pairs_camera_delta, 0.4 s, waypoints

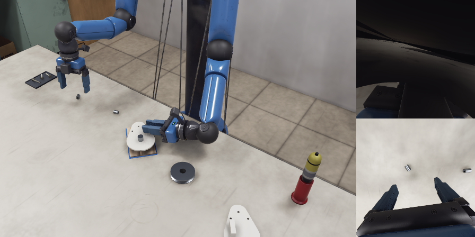R -406 -125 1287, -3 82 57, 96 19 -22, 94. L -107 28 1161, -91 -8 41, -38 60 -71, 21. Base. Camera 818, 0 -76 -65

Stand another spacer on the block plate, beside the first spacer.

L: position x=-1 y=-16 z=-10
